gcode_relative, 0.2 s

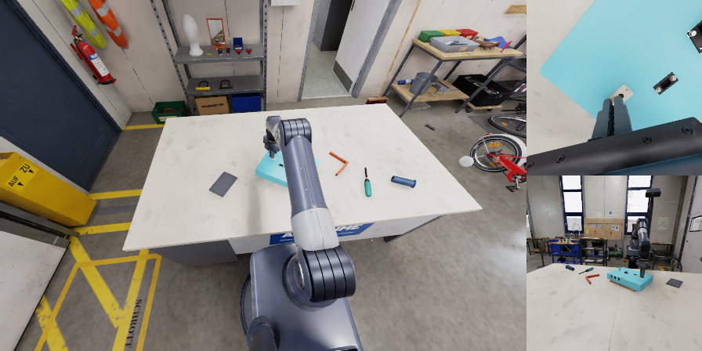R 700 24 85, -1 1 -100, -85 -52 0, 5. Base. Head -6 54. Camera 15 146 842, 58 -6 -81, -10 -99 0

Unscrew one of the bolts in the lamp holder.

G91 G1 X0.0 Y0.0 Z0.0 A0.0 B0.0 C0.0 S0.0
